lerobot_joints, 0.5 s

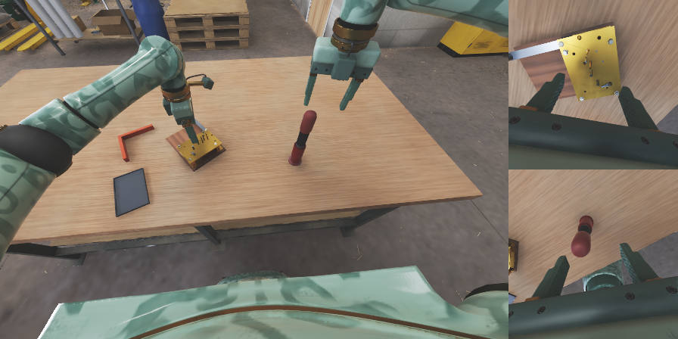R joints 119 42 -96 99 -115 115 36, 517 -209 252, 0 0 -100, -30 -95 0, 75. L joints 84 24 -68 75 114 -123 11, 595 156 116, 0 0 -100, -98 -20 0, 80. Torso joints 249. Base. Camera 174 -6 509, 54 -5 -84, -9 -100 0
{"right_j1.pos": 118.7, "right_j2.pos": 42.4, "right_j3.pos": -96.3, "right_j4.pos": 98.7, "right_j5.pos": -114.9, "right_j6.pos": 114.7, "right_j7.pos": 35.8, "right_grip.pos": 68, "left_j1.pos": 84.1, "left_j2.pos": 24.1, "left_j3.pos": -68.3, "left_j4.pos": 75.1, "left_j5.pos": 113.6, "left_j6.pos": -123.2, "left_j7.pos": 10.8, "left_grip.pos": 73, "t1.pos": 249.3, "forward.pos": 0.0, "left.pos": 0.0, "turn_left.pos": 0.0}

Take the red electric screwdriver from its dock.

{"right_j1.pos": 118.0, "right_j2.pos": 38.4, "right_j3.pos": -94.0, "right_j4.pos": 96.2, "right_j5.pos": -115.5, "right_j6.pos": 116.1, "right_j7.pos": 49.1, "right_grip.pos": 68, "left_j1.pos": 84.1, "left_j2.pos": 24.1, "left_j3.pos": -68.3, "left_j4.pos": 75.1, "left_j5.pos": 113.6, "left_j6.pos": -123.2, "left_j7.pos": 10.8, "left_grip.pos": 73, "t1.pos": 249.3, "forward.pos": 0.0, "left.pos": 0.0, "turn_left.pos": 0.0}
